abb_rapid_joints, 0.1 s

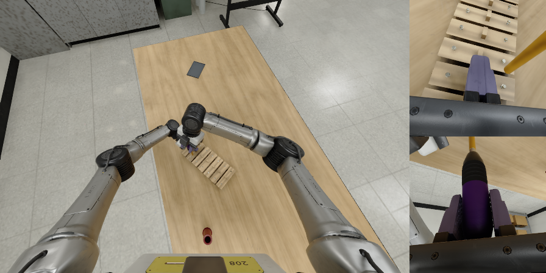R joints 52 9 -70 93 72 -95 111, 408 71 1015, -29 20 -94, -57 -82 0, 32. L joints 47 16 -86 46 131 -76 60, 450 53 831, -52 -73 -43, -82 58 1, 0. Torso joints 489. Base. Head 0 69. Camera 216 0 1613, 37 0 -93, 0 -100 0
T_ROB_R: MoveAbsJ [51.9,9.2,-69.8,93.4,72.2,-95.4,110.9], vmax, fine, tool0;
T_ROB_R: g_MoveTo 31.7;
T_ROB_L: MoveAbsJ [47.1,16.4,-85.6,45.7,131.3,-76.2,59.5], vmax, fine, tool0;
T_ROB_L: g_MoveTo 0.0;
Set_torso [489.2];
Set_base [0.0,0.0,0.0];
Set_head [0.0,68.5];

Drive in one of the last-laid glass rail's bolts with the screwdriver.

T_ROB_R: MoveAbsJ [51.2,7.9,-70.7,91.4,70.9,-94.2,110.0], vmax, fine, tool0;
T_ROB_R: g_MoveTo 0.4;
T_ROB_L: MoveAbsJ [47.1,16.4,-85.6,45.9,131.2,-76.0,59.4], vmax, fine, tool0;
Set_base [-0.1,-0.1,0.0];
